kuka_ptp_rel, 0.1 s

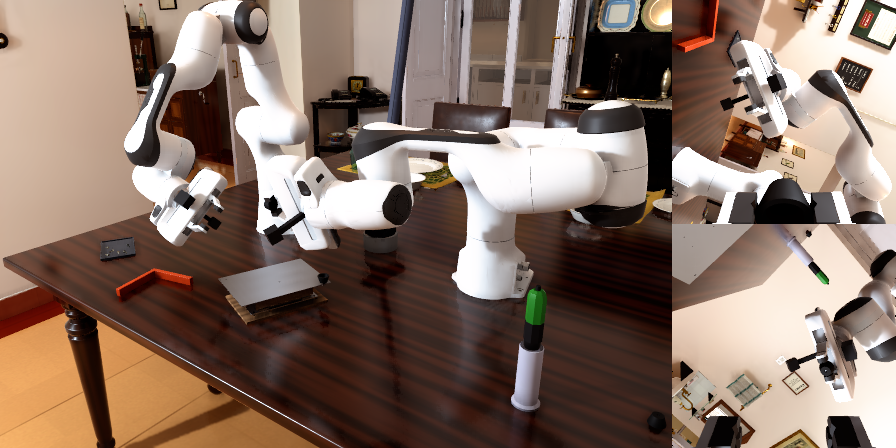R joints 4 10 -1 145 89 77 -109, 480 -157 200, 3 98 -21, -71 17 68, 44. L joints 106 -81 -92 147 2 13 19, 523 103 293, 8 -98 -16, 35 -12 93, 27. Camera 1250 854 632, -73 -59 -35, -63 78 -2

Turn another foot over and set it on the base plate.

R: PTP_REL {A1 -1.07, A2 -1.40, A3 -1.40, A4 0.67, A5 -3.49, A6 -1.59, A7 0.79}
L: PTP_REL {A1 -1.00, A2 2.27, A3 1.71, A4 -0.05, A5 -1.81, A6 0.51, A7 -1.49}
L: GRIP(24.2)
